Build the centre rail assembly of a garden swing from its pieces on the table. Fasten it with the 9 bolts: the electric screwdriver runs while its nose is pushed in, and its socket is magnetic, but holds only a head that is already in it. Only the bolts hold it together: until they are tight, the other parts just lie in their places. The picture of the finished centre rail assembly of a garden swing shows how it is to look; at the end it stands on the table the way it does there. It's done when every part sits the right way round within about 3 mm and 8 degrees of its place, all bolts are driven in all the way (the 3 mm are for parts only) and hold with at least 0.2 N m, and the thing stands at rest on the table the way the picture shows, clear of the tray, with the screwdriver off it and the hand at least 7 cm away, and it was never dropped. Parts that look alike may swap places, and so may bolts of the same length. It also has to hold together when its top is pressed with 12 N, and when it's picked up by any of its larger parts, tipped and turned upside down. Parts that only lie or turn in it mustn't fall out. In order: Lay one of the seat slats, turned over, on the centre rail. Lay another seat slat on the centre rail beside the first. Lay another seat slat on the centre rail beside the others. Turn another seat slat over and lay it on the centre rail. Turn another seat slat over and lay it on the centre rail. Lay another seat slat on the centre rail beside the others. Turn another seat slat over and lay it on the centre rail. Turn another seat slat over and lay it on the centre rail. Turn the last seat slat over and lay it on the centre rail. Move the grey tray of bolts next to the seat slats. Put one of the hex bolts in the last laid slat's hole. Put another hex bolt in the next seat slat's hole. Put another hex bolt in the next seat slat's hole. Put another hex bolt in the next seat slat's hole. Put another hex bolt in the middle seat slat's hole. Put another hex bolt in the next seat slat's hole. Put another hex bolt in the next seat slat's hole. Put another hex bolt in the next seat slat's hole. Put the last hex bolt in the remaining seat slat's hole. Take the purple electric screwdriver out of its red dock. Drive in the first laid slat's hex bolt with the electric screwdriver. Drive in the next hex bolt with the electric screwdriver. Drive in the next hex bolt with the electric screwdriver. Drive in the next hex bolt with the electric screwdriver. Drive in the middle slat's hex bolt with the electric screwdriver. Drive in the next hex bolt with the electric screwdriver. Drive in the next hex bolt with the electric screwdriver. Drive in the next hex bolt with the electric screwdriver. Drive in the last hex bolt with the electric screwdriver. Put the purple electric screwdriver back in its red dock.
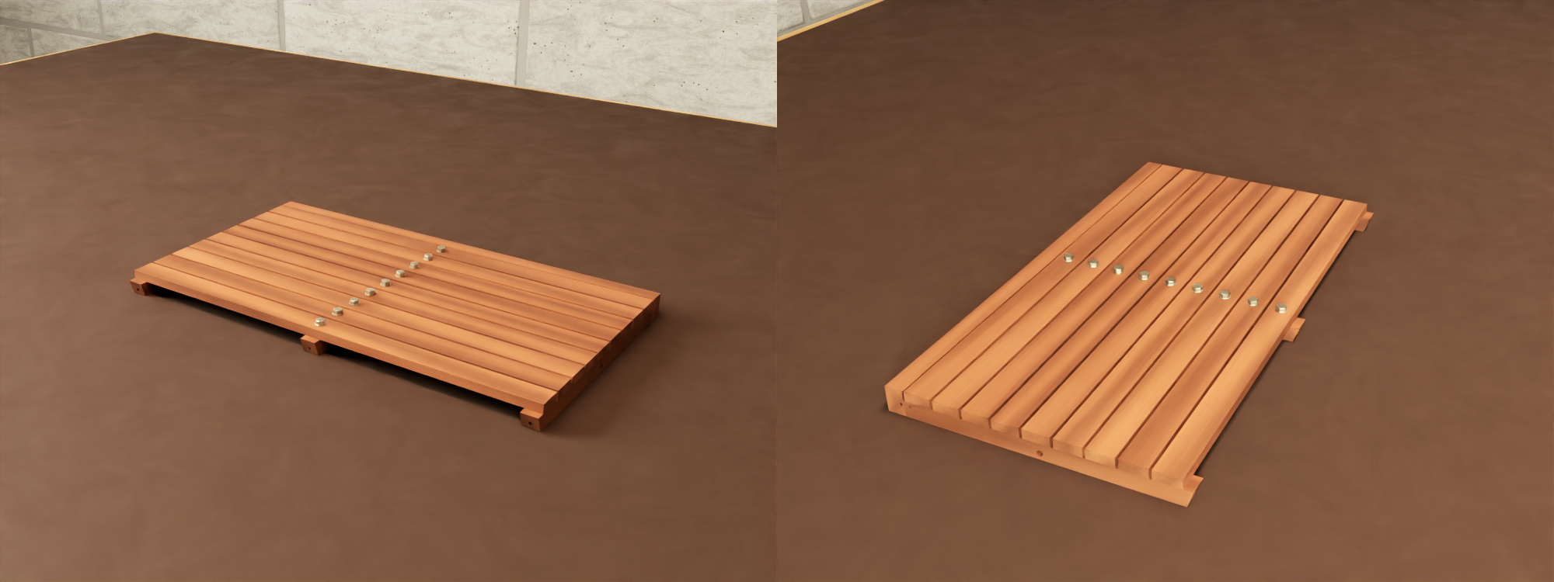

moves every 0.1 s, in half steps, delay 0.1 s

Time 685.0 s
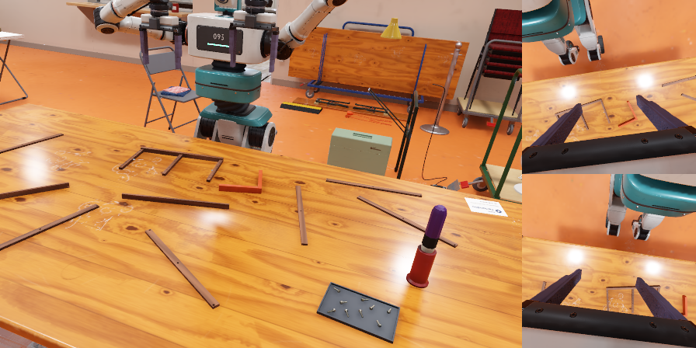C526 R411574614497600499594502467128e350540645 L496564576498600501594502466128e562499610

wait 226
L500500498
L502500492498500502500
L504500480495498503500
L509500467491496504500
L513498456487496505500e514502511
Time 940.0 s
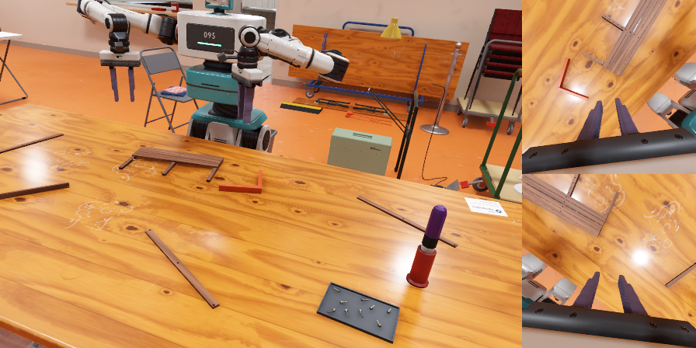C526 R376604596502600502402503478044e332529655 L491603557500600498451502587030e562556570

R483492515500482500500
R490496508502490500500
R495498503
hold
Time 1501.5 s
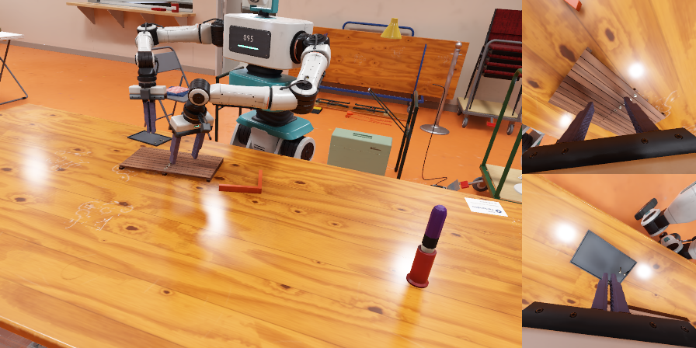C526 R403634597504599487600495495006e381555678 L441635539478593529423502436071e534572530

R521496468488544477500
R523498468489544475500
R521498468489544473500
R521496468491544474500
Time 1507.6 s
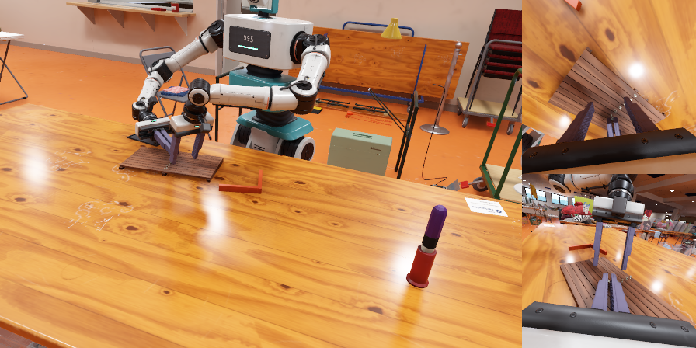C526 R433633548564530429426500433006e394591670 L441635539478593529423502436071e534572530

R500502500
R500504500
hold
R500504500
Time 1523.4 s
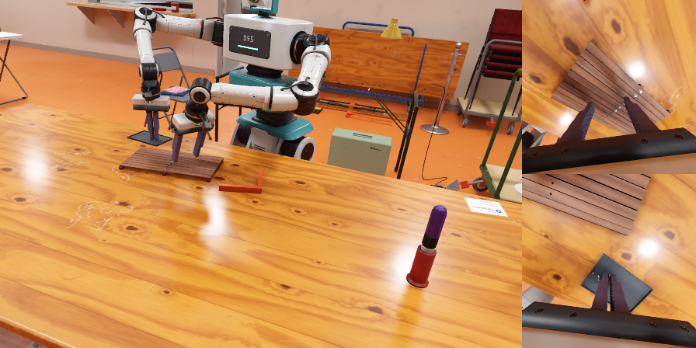C526 R401643600502600508400502497006e384539658 L442635543478593529423502436071e535573530

R501500486
R501500486
R499500485
R499502487
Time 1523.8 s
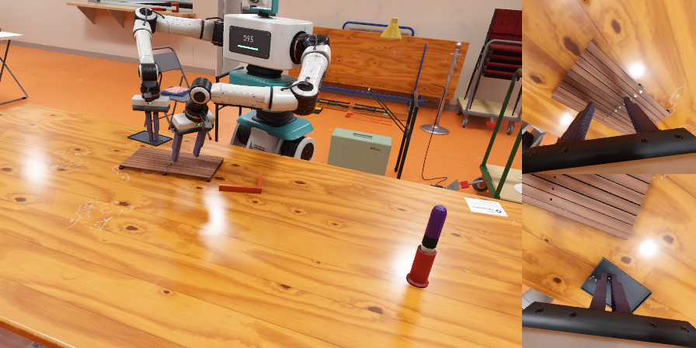C526 R402643597502600509400502497010e385539656 L442635543478593529423502436071e535573530

R500504492
R501506494
hold
R500506498498500500490
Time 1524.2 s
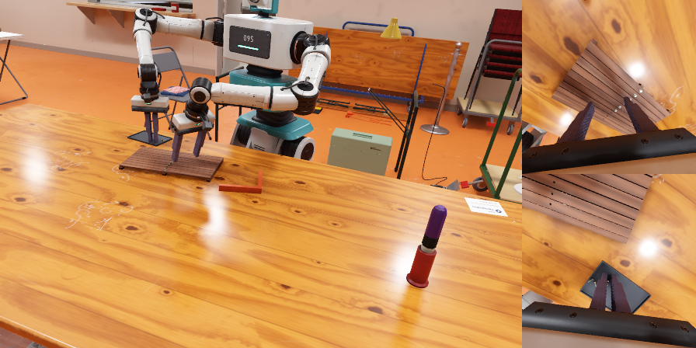C526 R401643595502600509400502497010e385540654 L442635543478593529423502436071e535573530

hold
hold
hold
hold
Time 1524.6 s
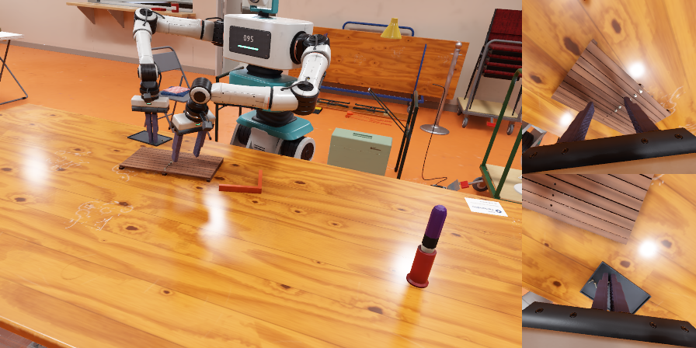C526 R402643595502600508400502496006e385540655 L442635543478593529423502436071e535573530

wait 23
R500502502
R500488500
R500470500
R503460495496498497500
R509462488491494492500
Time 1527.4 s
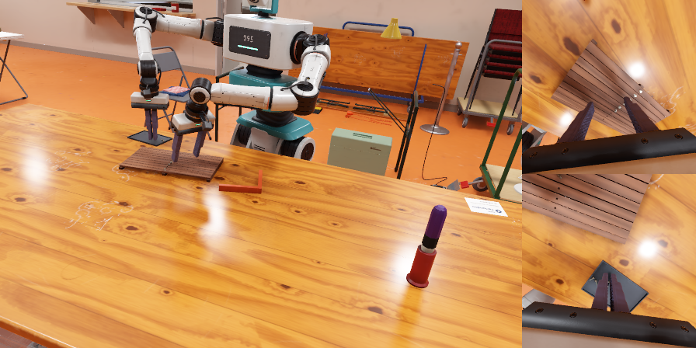C526 R402639595502600507400502496006e385538656 L442635543478593529423502436071e535573530

R515472479486490487500
R520484472481488484500
R525494468477486483500
R525496466473486482500
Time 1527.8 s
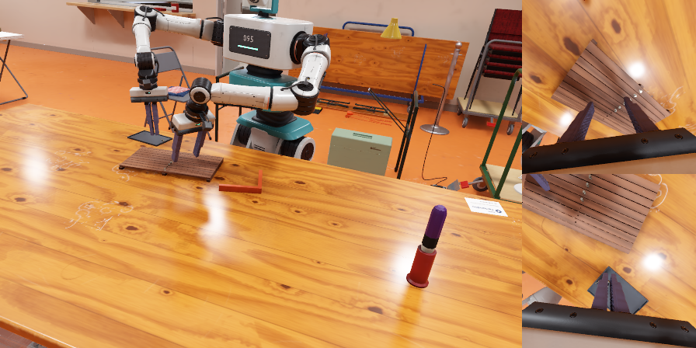C526 R405634589512599496401512487006e383538661 L442635543478593529423502436071e535573530

R525496466471486482500
R525496468471486482500
R525496468471486484500
R527494467470486486500
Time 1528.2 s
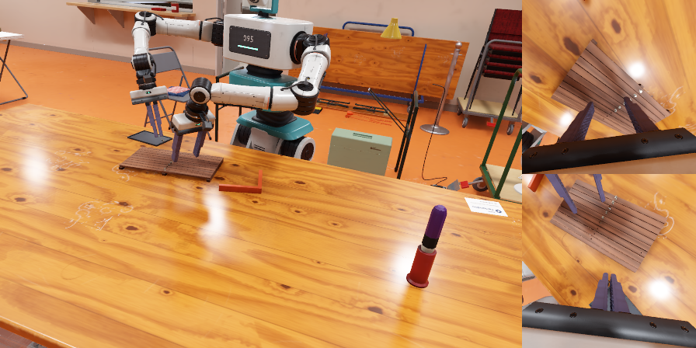C526 R411633582527594477406521473006e382543668 L442635543478593529423502436071e535573530

R527494467470486486500
R525496468470486486500
R523494468468488485500
R523492466468488487500
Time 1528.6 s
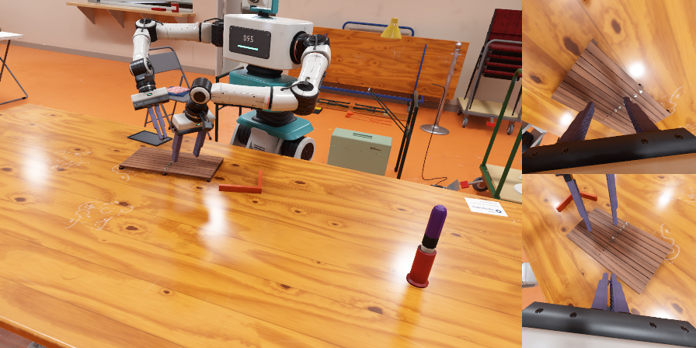C526 R417632575540583461412523458006e381550673 L442635543478593529423502436071e535573530

R525492466468488487500
R525494468468490489500
R523494468468490489500
R523492468466490489500
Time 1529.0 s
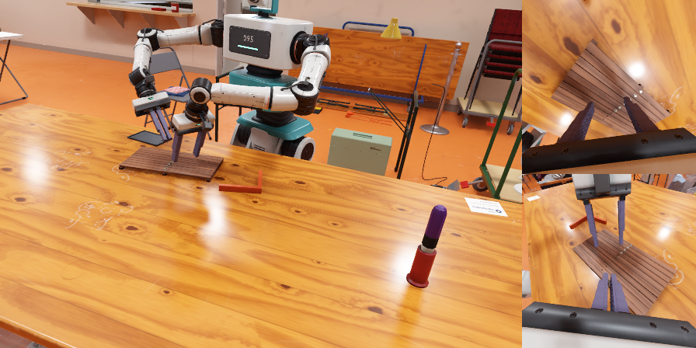C526 R423630567551567446418519445006e382560676 L442635543478593529423502436071e535573530

R525492468466492489500
R523492470465492491500
R522492472467494493500
R522494472469494492500
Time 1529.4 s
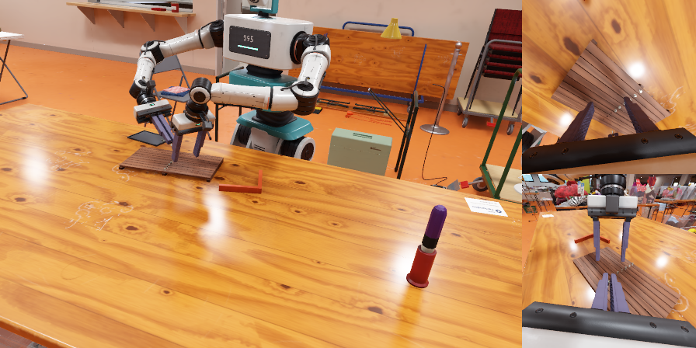C526 R428628560560547435424510436006e385573678 L442635543478593529423502436071e535573530

R520500473473496492500
R519508477478498496500
R516514481486500497500
R511520486494500499500
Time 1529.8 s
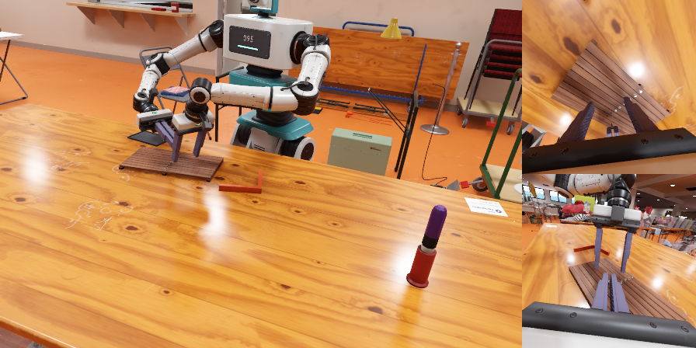C526 R433628555563532430425501433006e390585677 L442635543478593529423502436071e535573530

R506520489
R506516493
R502510498
R502506500
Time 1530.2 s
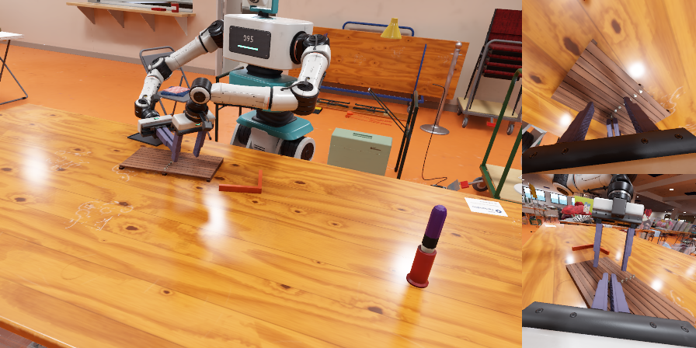C526 R434632552564530429426500433006e393590674 L442635543478593529423502436071e535573530

R500504500
R500504500
R500502500498500500500
hold
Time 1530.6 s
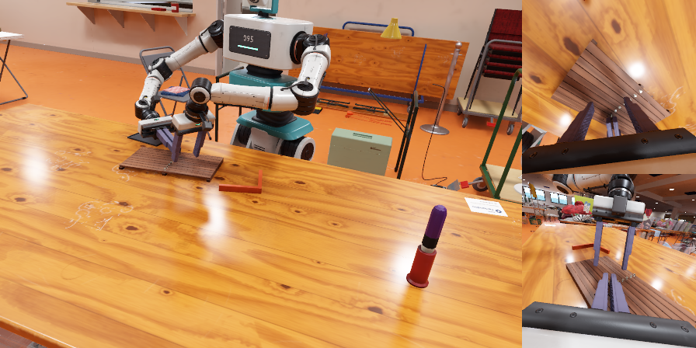C526 R434633553564530429426500433006e393590674 L442635543478593529423502436071e535573530

R500500500500500500500
hold
hold
R500500500
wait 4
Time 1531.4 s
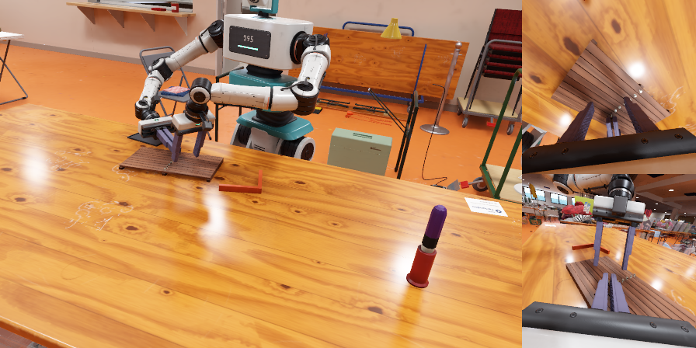C526 R434633552564530429426500433006e393591674 L442635543478593529423502436071e535573530

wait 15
R500502500
R500504502e498496498
R500504502
R498504500
R500504500
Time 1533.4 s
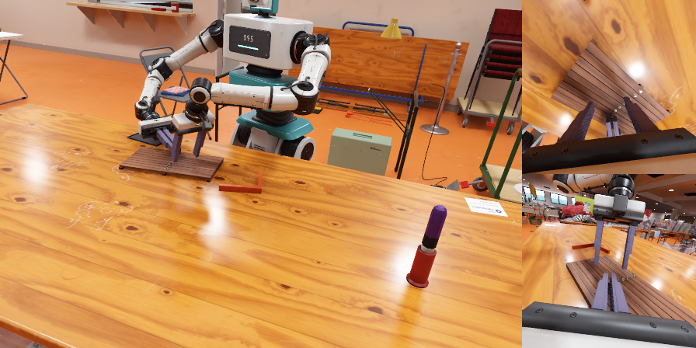C526 R434634553564530429426500433006e393590674 L442635543478593529423502436071e535573530

R500504500
R500504500
R500504500
R500504500
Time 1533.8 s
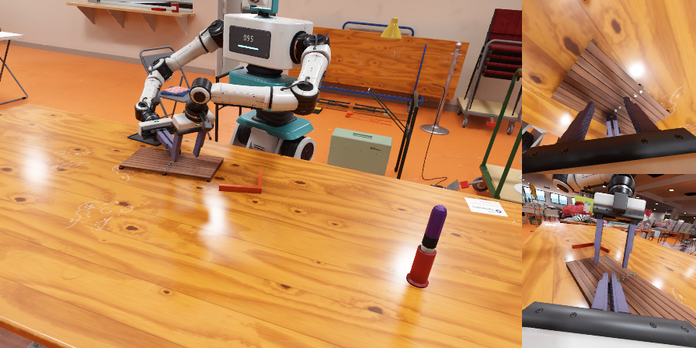C526 R434635553564530429426500433006e394591674 L442635543478593529423502436071e535573530

hold
hold
hold
hold
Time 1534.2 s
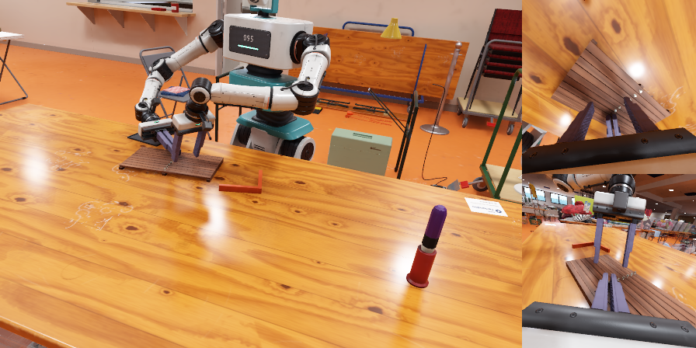C526 R434635553564530429426500433006e394591674 L442635543478593529423502436071e535573530

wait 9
R500502500
R500504500
R500506500
R500506500
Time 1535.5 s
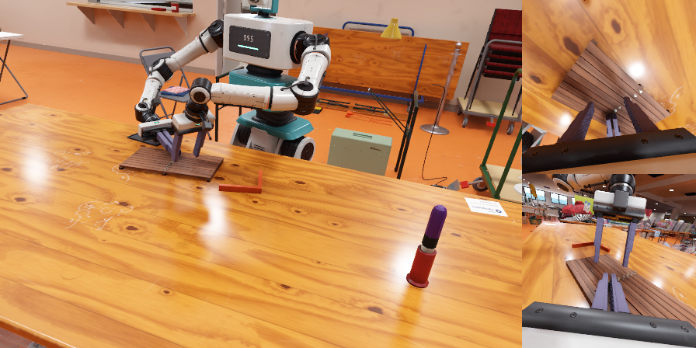C526 R434636553564530429426500433006e394591674 L442635543478593529423502436071e535573530

R500506500
hold
R500502500500500500514
R502500500500500500504
hold
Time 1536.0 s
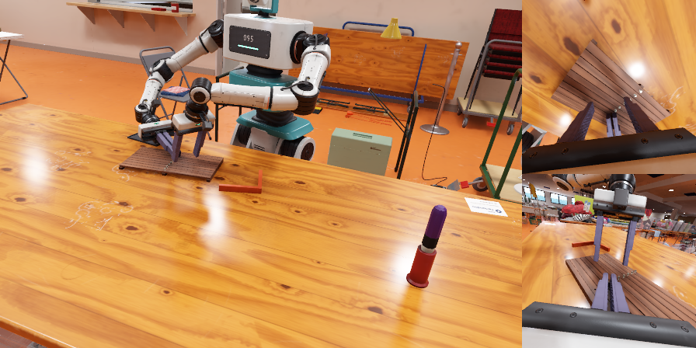C526 R434637553564530429425500433006e394592674 L442635543478593529423502436071e535573530

hold
hold
hold
R498498500
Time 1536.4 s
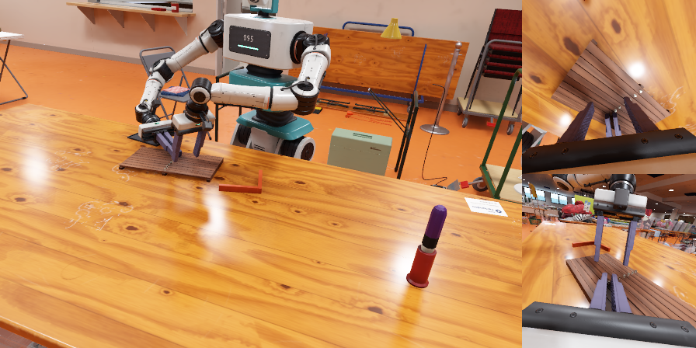C526 R434637553564530429426500433010e394592674 L442635543478593529423502436071e535573530

R498488500
R498480500 L499500504
R498478502 L501502513
R497478504 L504504519
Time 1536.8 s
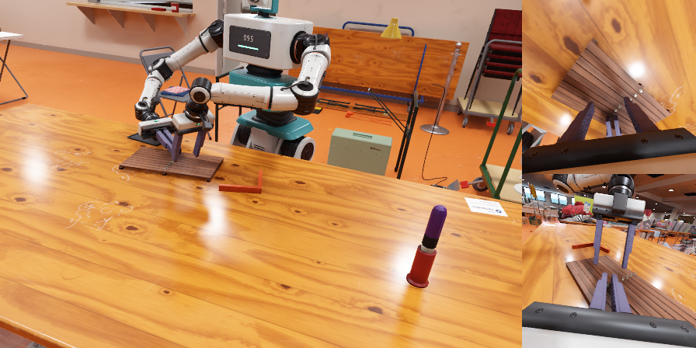C526 R434634553564530429425500433010e394591674 L442635544478593529423502436071e535573530

R497472504502500500500 L504502519
R497466505504500501500 L501500515
R493468513510502502500 L501500506
R492478519518502504500
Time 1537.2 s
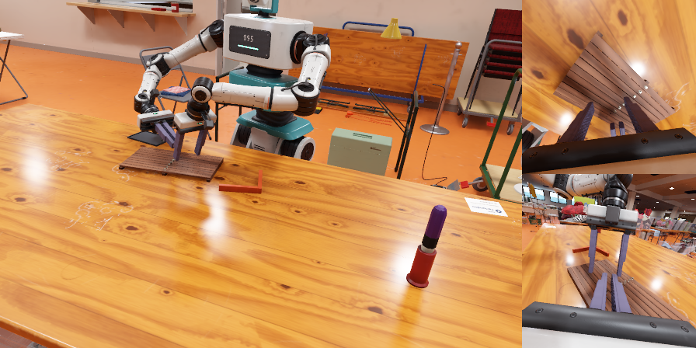C526 R433627554563532429425501434010e391586676 L442635547478593529423502436071e535574530

R488488526525502505500
R485500532531504507500
R482506535533506507500
R482508537533508509500
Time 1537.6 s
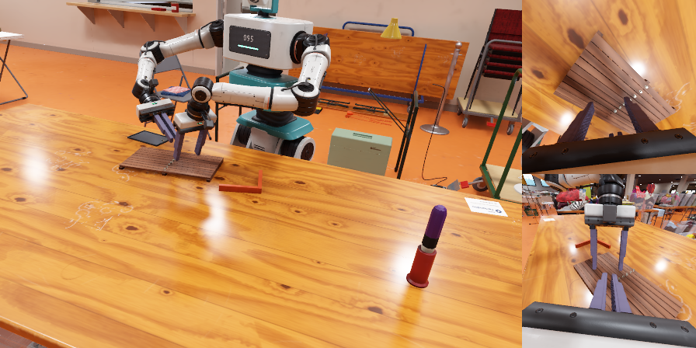C526 R430626560559549436423511437010e385573677 L443635548478593529423502436071e535574530

R482510539533508509500e484430497
R480510539535510509500
R480508539535510509500
R480508539533510509500
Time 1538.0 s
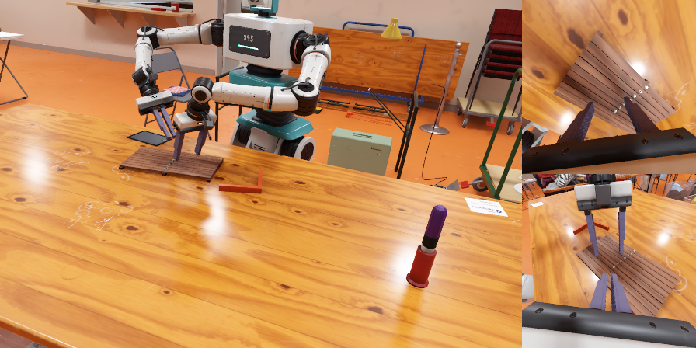C526 R426628569550568447417520447010e381558677 L443635548478593529423502436071e535573530

R479508541532512511500
R479506541532512513500
R477506540532514513500
R479506541532514513500
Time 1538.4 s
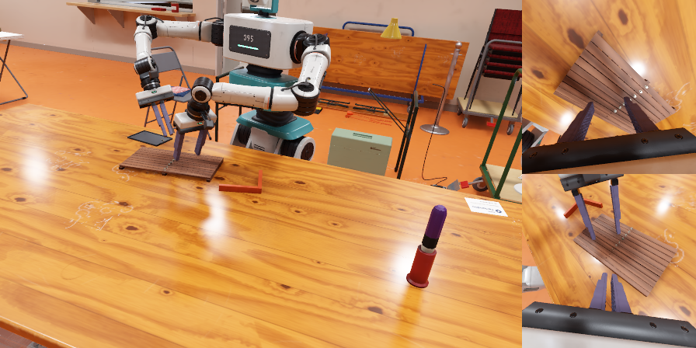C526 R421629578539583461411524461010e381547676 L443635548478593529423502436071e535574530

R479506541530514512500
R479506541530514514500
R479506541529514516500e507462475
R479504543529516516500
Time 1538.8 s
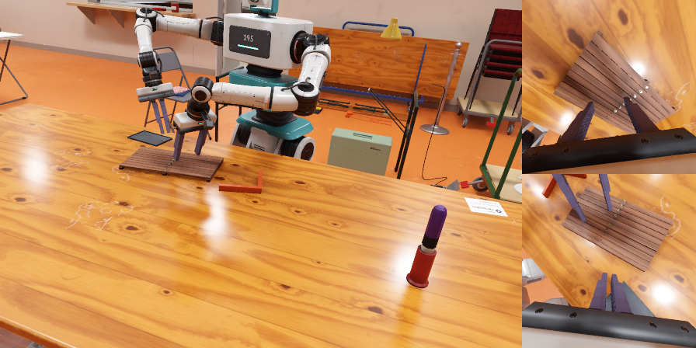C526 R416631588526594477405521477010e381540673 L442635548478593529423502436071e535573530

R479502543529516516500
R479504543527516516500
R479506541525514517500
R480506537523512517500
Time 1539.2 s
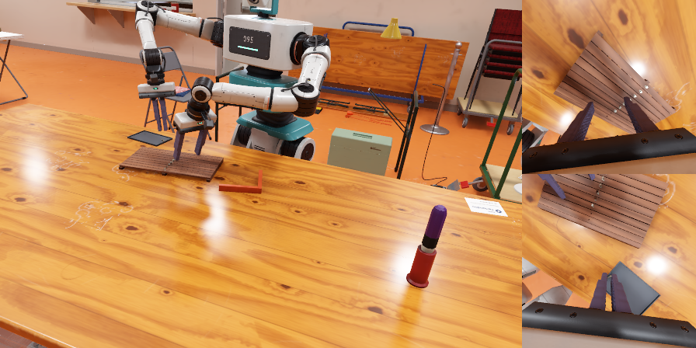C526 R411632597512599495401512492010e383533667 L443635548478593529423502436071e535574530

R484508529520512514500
R487510522514508509500e501504484
R493510513507504506500
R497510505e496514499
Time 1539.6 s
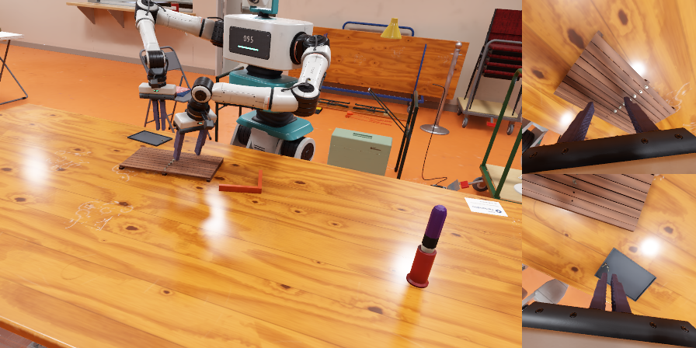C526 R407633603503600507400503501010e384531662 L443635548478593529423502436071e535574530

hold
hold
hold
hold
hold
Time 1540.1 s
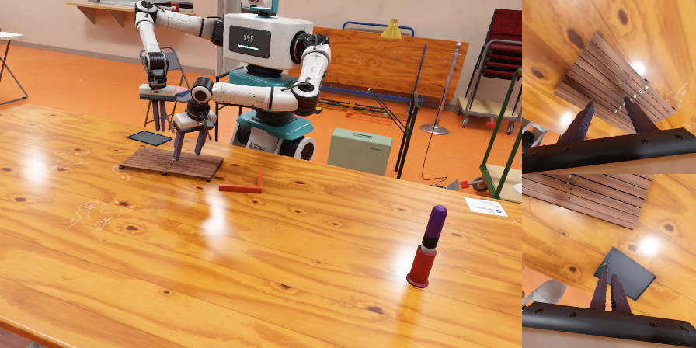C526 R407634604502600508400502501010e384533662 L442635548478593529423502436071e535574530

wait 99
R500500500500498500500
R500502500500490500500
R500502498498482500500
R503502496498476500500
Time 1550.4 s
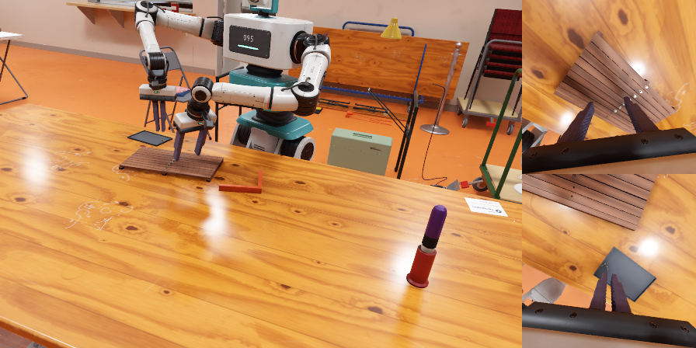C526 R407634604502600508400502495010e384533662 L443635548478593529423502436071e535574530

R503504496498472498504
R501506496498468498500
R499506496498468500500
R501504496496468499500
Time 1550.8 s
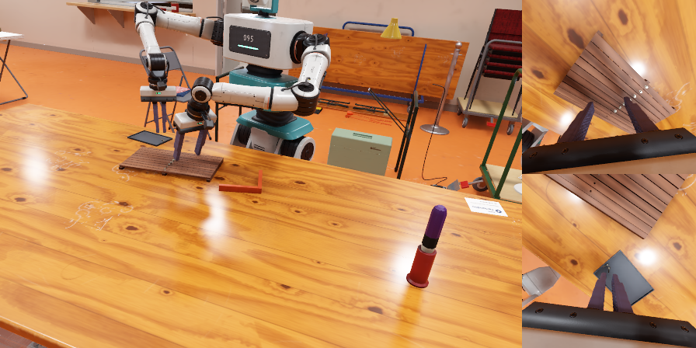C526 R407635602502600507404503473014e384534662 L442635548478593529423502436071e535574530

R503504496496466499500
R501506496498466500500
R501506496498468500500
R501506496498468500500
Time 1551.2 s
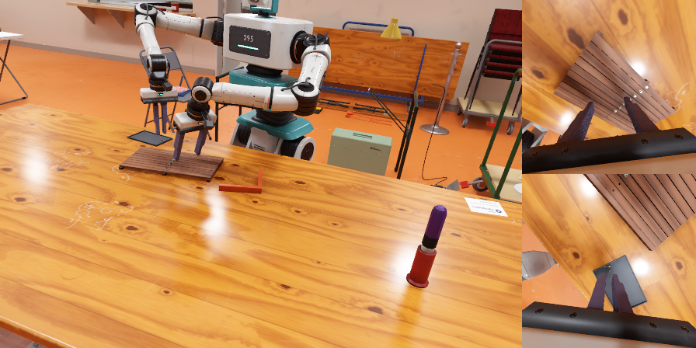C526 R408637601501600505414503449014e383535663 L443635548478593529423502436071e535574530

R501506496498468500500
R501504496498472500500
R501502496498478500500
R500502498498484500500
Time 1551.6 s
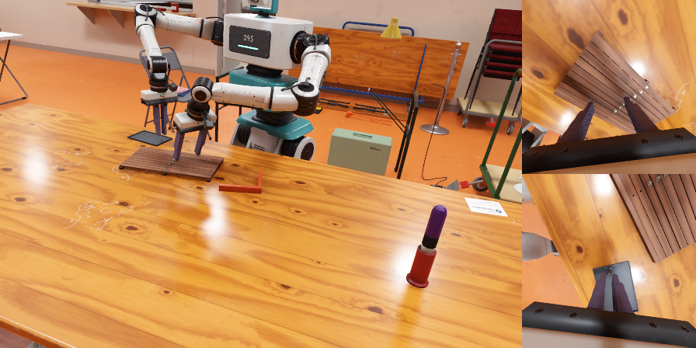C526 R408638600500600503428502431014e383536663 L443635548478593529423502436071e535574530

R500502498498490500500
hold
hold
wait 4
R500506500
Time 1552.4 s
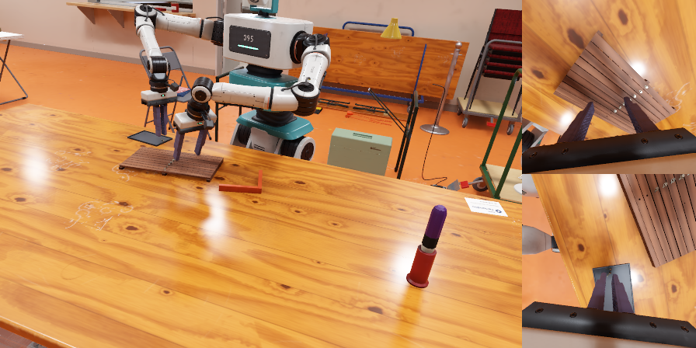C526 R408638600500600502432502427014e383537663 L443635548478593529423502436071e535574530

R500518500e502502490
R502524500
R500518500
R500514502
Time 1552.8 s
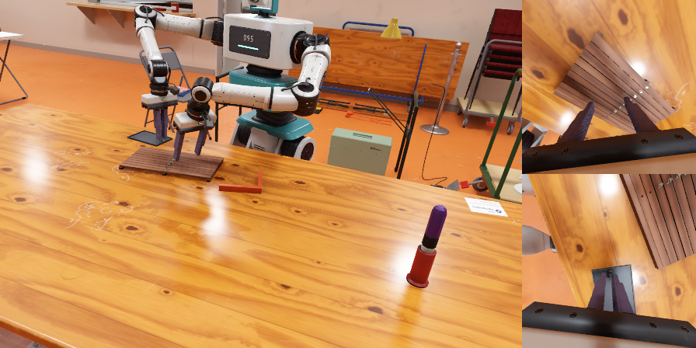C526 R409642600500600503432502427014e383538662 L443635548478593529423502436071e535574530

R500510500
R500506498
R500504500
R500504500
hold
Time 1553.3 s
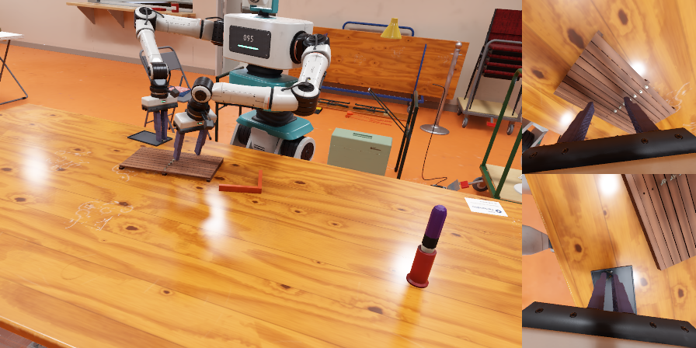C526 R409643600500600502432502427014e383539661 L443635548478593529423502436071e535574530

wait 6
R502502500
hold
hold
R502500500500500500496
hold
hold
hold
R500502500500500500497
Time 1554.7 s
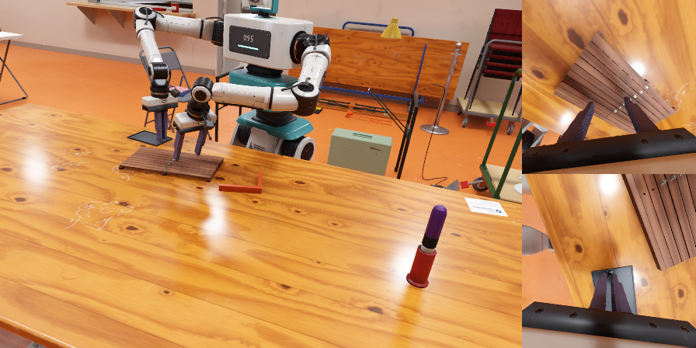C526 R409643600500600502432502427010e383539661 L443635548478593529423502436071e535574530

hold
R500500500500500498497
hold
hold
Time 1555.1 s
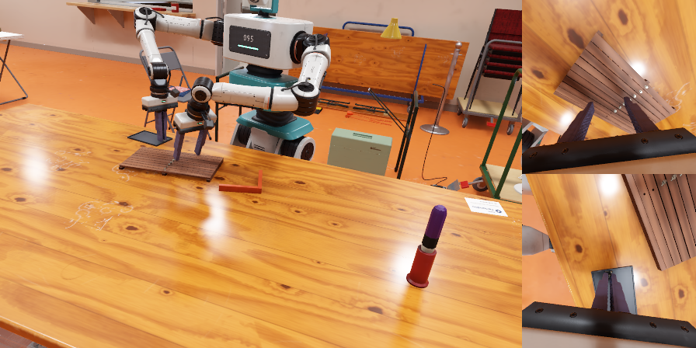C526 R409643600501600503432502427006e383539661 L442635548478593529423502436071e535574530

R498500500500500502506
hold
hold
hold
